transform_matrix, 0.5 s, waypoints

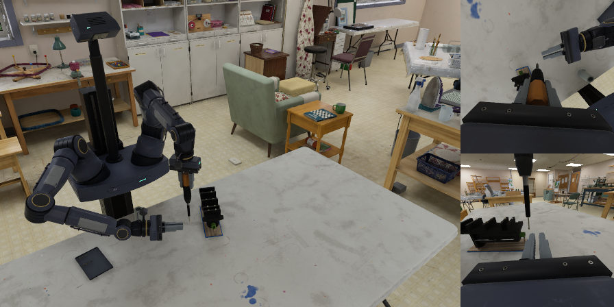R 572 50 126, 42 90 -9, 91 -42 6, 7. L 572 93 317, 0 1 -100, -76 -65 0, 28. Base. Camera 1550 -423 1081, -70 52 -50, 59 81 1
right matrix: -0.019 0.907 0.421 0.572 0.104 -0.417 0.903 0.050 0.994 0.061 -0.087 0.126; gripper: 0.007
left matrix: 0.649 -0.761 -0.004 0.572 -0.761 -0.649 0.010 0.093 -0.011 -0.004 -1.000 0.317; gripper: 0.028
base: 0.000 0.000 0.000

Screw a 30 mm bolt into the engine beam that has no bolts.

right matrix: -0.435 0.811 0.392 0.547 0.483 -0.157 0.861 -0.009 0.760 0.564 -0.324 0.113; gripper: 0.009
left matrix: 0.193 -0.981 -0.003 0.507 -0.981 -0.193 0.006 0.169 -0.006 0.002 -1.000 0.334; gripper: 0.000
